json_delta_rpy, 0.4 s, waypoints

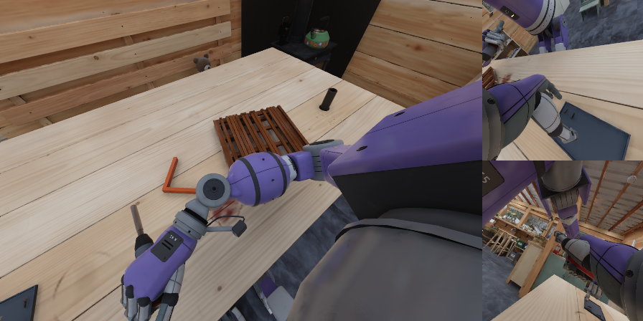R 205 110 135, -35 69 -63, -16 62 77, 0, tips 67 94 80, 21 33 69, 5 34 69, -11 32 66. L 379 395 52, 9 11 -99, 68 72 15, 52, tips 17 -2 124, 15 -92 125, 6 -44 74, -10 -40 66. Base. Head -38 55. Camera 159 -45 487, 46 -36 -82, -62 -79 0

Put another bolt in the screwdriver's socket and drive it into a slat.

{"right": {"position": {"x": -26.3, "y": 78.1, "z": -37.1}, "rotation": {"roll": -9.3, "pitch": -11.0, "yaw": 16.5}, "thumb": {"thumb_x": -3.8, "thumb_y": 2.4, "thumb_z": -0.1}, "index": {"index_x": 0.0, "index_y": 0.2, "index_z": -4.7}, "middle": {"middle_x": 0.8, "middle_y": 3.3, "middle_z": -7.7}, "ring": {"ring_x": -0.1, "ring_y": 3.6, "ring_z": -6.1}}, "left": {"position": {"x": -0.2, "y": -0.1, "z": 0.1}, "rotation": {"roll": 0.0, "pitch": -0.1, "yaw": 0.0}, "thumb": {"thumb_x": -1.2, "thumb_y": 0.4, "thumb_z": 0.2}, "index": {"index_x": 0.2, "index_y": -0.1, "index_z": 0.2}, "middle": {"middle_x": 0.0, "middle_y": 0.0, "middle_z": 0.1}, "ring": {"ring_x": 0.0, "ring_y": 0.0, "ring_z": 0.1}}, "base": {"forward": -0.1, "left": 0.0, "turn_left": 0.0}}
